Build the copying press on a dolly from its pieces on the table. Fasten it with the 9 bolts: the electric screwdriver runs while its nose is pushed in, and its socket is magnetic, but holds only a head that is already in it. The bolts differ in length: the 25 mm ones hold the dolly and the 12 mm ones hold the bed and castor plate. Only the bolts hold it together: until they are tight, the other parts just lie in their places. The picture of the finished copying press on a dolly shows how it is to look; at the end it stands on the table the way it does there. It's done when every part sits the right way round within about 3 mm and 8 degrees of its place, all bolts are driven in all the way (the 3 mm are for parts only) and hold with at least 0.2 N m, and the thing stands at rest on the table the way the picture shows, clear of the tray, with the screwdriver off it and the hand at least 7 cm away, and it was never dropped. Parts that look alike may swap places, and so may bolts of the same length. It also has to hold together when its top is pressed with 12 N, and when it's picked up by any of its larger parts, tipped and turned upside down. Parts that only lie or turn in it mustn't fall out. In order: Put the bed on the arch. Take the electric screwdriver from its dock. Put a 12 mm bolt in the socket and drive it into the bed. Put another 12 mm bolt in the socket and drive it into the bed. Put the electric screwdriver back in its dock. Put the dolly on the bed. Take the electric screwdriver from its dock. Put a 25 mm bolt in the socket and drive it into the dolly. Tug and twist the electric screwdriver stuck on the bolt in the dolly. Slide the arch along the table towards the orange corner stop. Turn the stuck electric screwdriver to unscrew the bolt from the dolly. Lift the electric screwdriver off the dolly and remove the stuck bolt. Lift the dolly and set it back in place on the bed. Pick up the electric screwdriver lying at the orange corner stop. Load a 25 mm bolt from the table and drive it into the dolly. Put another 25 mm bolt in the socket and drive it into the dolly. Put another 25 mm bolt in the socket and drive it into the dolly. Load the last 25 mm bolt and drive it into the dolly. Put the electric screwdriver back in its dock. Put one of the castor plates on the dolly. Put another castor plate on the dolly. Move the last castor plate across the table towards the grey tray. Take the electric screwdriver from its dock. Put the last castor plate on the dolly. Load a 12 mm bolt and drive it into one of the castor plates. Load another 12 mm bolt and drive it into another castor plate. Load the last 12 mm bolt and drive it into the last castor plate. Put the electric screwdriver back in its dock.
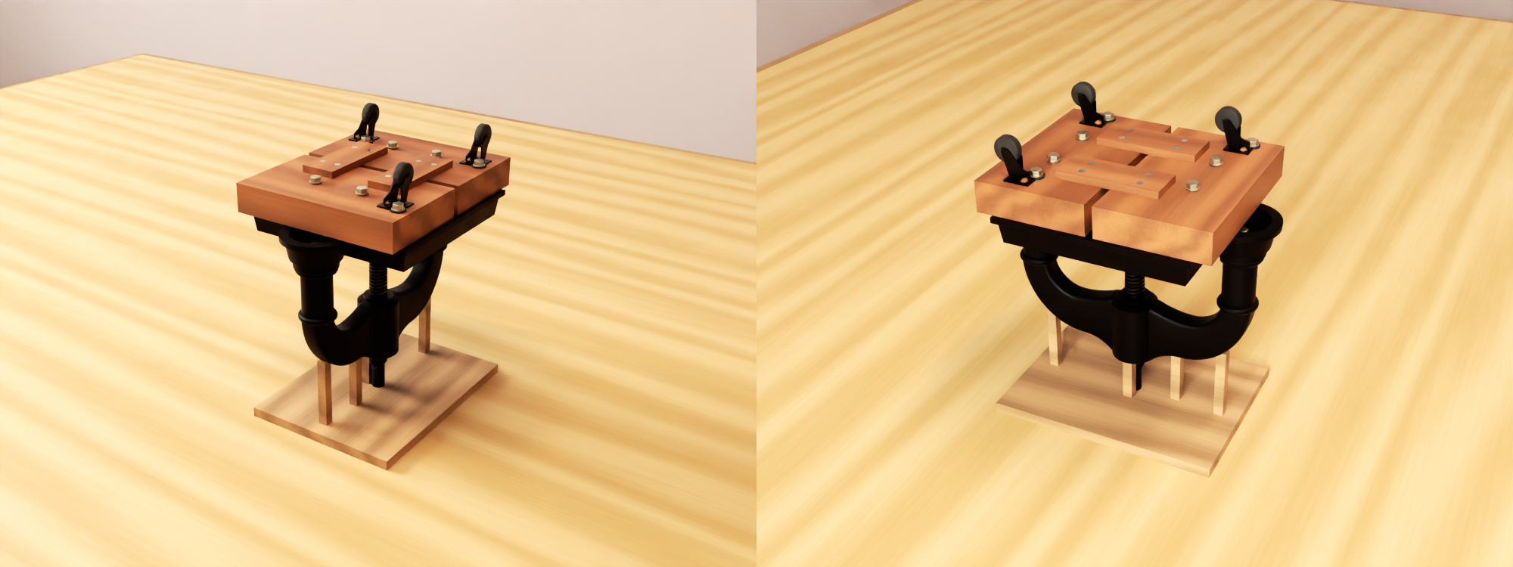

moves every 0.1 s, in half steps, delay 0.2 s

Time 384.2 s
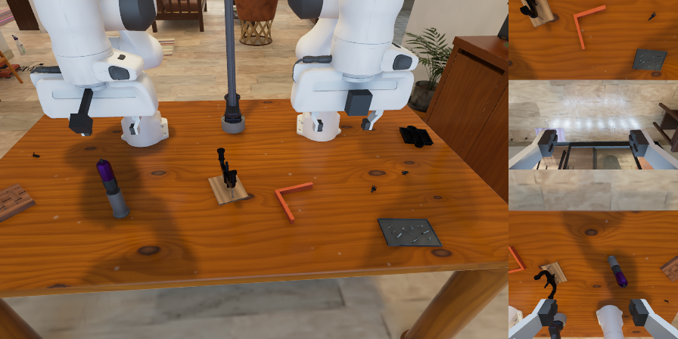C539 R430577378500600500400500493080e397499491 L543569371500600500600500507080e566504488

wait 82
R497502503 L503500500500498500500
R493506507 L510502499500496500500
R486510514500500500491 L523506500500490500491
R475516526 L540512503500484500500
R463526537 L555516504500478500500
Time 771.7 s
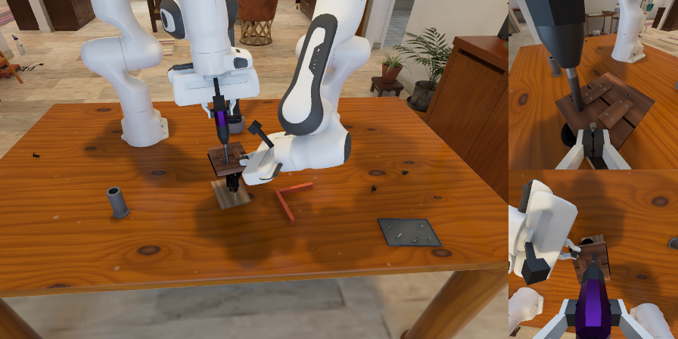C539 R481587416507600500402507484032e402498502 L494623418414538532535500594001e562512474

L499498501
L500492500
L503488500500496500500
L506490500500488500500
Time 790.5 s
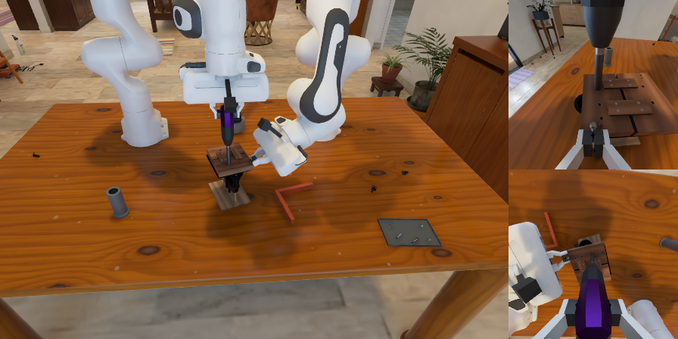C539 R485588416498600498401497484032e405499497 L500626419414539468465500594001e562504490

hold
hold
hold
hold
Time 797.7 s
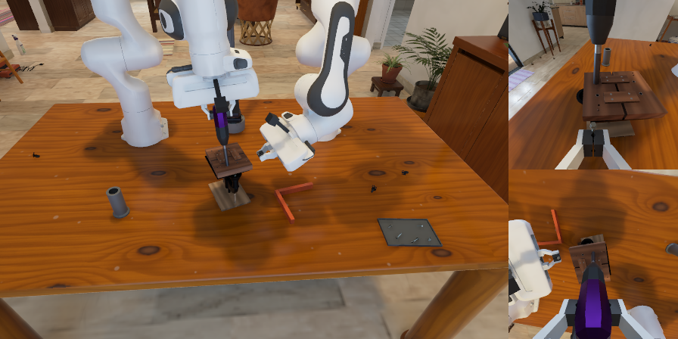C539 R480587415508600500403507479032e402498501 L505623422413539468466500594001e563502495

hold
hold
hold
hold
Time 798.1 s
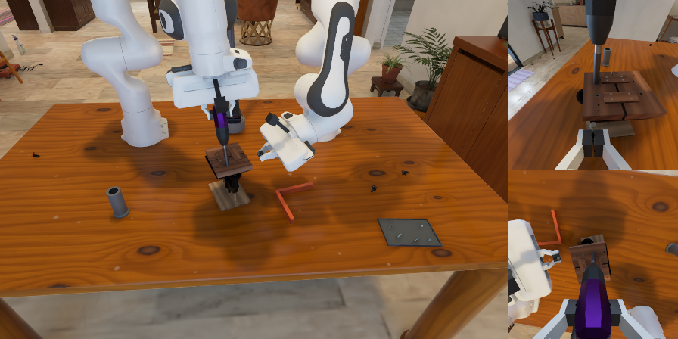C539 R481587415507600500403507479032e402498501 L505623422413539468466500594001e563502495

hold
hold
hold
hold
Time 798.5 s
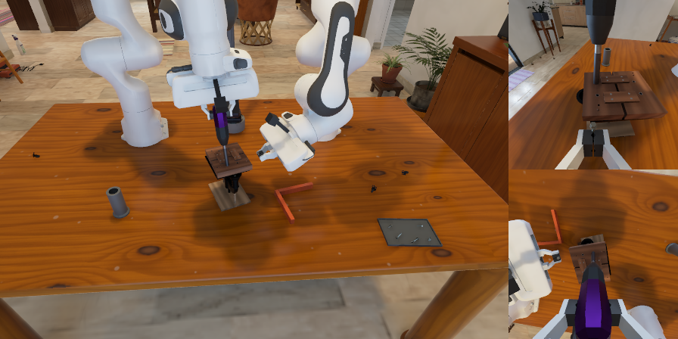C539 R480587415507600500403507479032e402498501 L505623422413539468466500594001e563502495

hold
hold
R500498500
hold
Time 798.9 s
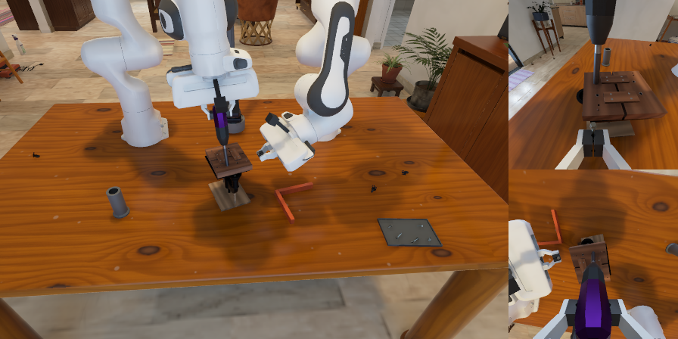C539 R480587415508600500403507479032e402498501 L505623422413539468466500594001e563502495

hold
hold
hold
hold
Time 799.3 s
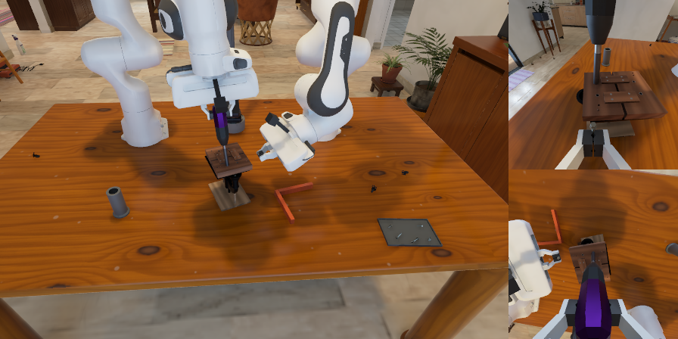C539 R480587415507600501403507479032e402498501 L505623422413539468466500594001e563502495

hold
hold
hold
hold
